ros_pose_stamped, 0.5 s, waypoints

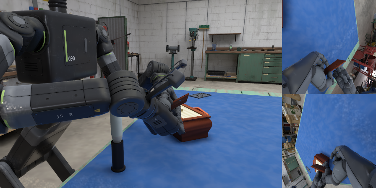R 480 -125 219, 0 100 0, 47 0 -88, 20, tips 17 23 107, 17 72 107, 6 44 74, -10 40 66, -22 39 59. L 456 -77 208, 16 -99 -1, -47 -9 88, 8, tips 17 -31 106, 18 -62 108, 7 -45 63, -10 -43 56, -22 -42 52. Base. Camera 593 -684 401, -35 91 -24, 93 35 -1
right_pose: {position: {x: 0.4801, y: -0.1251, z: 0.2191}, orientation: {x: -0.685, y: -0.173, z: -0.170, w: 0.687}}
right_gripper: {position: 0.0200}
right_thumb: {thumb_x: 0.0166, thumb_y: 0.0226, thumb_z: 0.1067}
right_index: {index_x: 0.0168, index_y: 0.0716, index_z: 0.1073}
right_middle: {middle_x: 0.0065, middle_y: 0.0437, middle_z: 0.0744}
right_ring: {ring_x: -0.0096, ring_y: 0.0399, ring_z: 0.0656}
right_little: {little_x: -0.0216, little_y: 0.0389, little_z: 0.0594}
left_pose: {position: {x: 0.4556, y: -0.0770, z: 0.2078}, orientation: {x: 0.700, y: -0.119, z: 0.231, w: 0.665}}
left_gripper: {position: 0.0080}
left_thumb: {thumb_x: 0.0171, thumb_y: -0.0306, thumb_z: 0.1063}
left_index: {index_x: 0.0181, index_y: -0.0622, index_z: 0.1079}
left_middle: {middle_x: 0.0067, middle_y: -0.0450, middle_z: 0.0634}
left_ring: {ring_x: -0.0097, ring_y: -0.0429, ring_z: 0.0564}
left_little: {little_x: -0.0218, little_y: -0.0416, little_z: 0.0518}
base: {forward: 0.0000, left: 0.0000, turn_left: 0.000}

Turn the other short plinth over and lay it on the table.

right_pose: {position: {x: 0.4678, y: -0.1496, z: 0.2341}, orientation: {x: -0.726, y: -0.224, z: -0.173, w: 0.627}}
right_thumb: {thumb_x: 0.0165, thumb_y: 0.0226, thumb_z: 0.1067}
right_index: {index_x: 0.0168, index_y: 0.0707, index_z: 0.1072}
right_middle: {middle_x: 0.0065, middle_y: 0.0437, middle_z: 0.0737}
right_ring: {ring_x: -0.0096, ring_y: 0.0395, ring_z: 0.0647}
right_little: {little_x: -0.0214, little_y: 0.0387, little_z: 0.0588}
left_pose: {position: {x: 0.4481, y: -0.0486, z: 0.2120}, orientation: {x: 0.751, y: -0.158, z: 0.221, w: 0.602}}
left_gripper: {position: 0.0000}
left_thumb: {thumb_x: 0.0174, thumb_y: -0.0316, thumb_z: 0.1049}
left_index: {index_x: 0.0185, index_y: -0.0573, index_z: 0.1060}
left_middle: {middle_x: 0.0067, middle_y: -0.0442, middle_z: 0.0636}
left_ring: {ring_x: -0.0098, ring_y: -0.0431, ring_z: 0.0562}
left_little: {little_x: -0.0211, little_y: -0.0408, little_z: 0.0524}
base: {forward: -0.0001, left: 0.0003, turn_left: 0.000}
